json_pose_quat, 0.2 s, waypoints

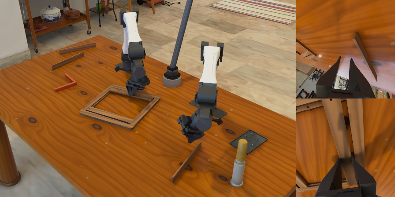R 260 -50 28, -1 3 -100, -95 -32 0, 31. L 370 442 60, 29 -44 -85, 48 84 -27, 28. Camera 1321 1198 1026, -58 -61 -54, -72 69 -2
{"right": {"position": [0.260, -0.050, 0.028], "rotation": [0.009, -0.812, 0.583, 0.013], "gripper": 0.031}, "left": {"position": [0.370, 0.442, 0.060], "rotation": [0.197, 0.215, 0.938, -0.188], "gripper": 0.028}}

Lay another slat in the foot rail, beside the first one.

{"right": {"position": [0.261, -0.053, 0.021], "rotation": [0.007, -0.811, 0.584, 0.014], "gripper": 0.021}, "left": {"position": [0.395, 0.473, 0.067], "rotation": [0.060, 0.025, 0.993, -0.097]}}
